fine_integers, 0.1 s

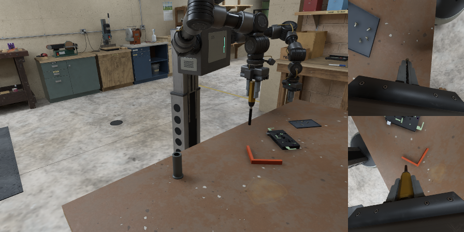R 491 -320 299, 0 0 -100, 96 -28 0, 28. L 510 290 96, 0 0 -100, -84 54 0, 3. Base. Camera 857 -1283 624, -60 70 -39, 77 63 -5
49057,-31975,29856,25167,18801,-63,2790,51036,28985,9611,-15118,27491,-14,271,0,0,0

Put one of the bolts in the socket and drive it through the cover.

49027,-31959,29931,25164,18799,-61,0,51052,28983,10294,-15117,27490,-17,0,0,0,2
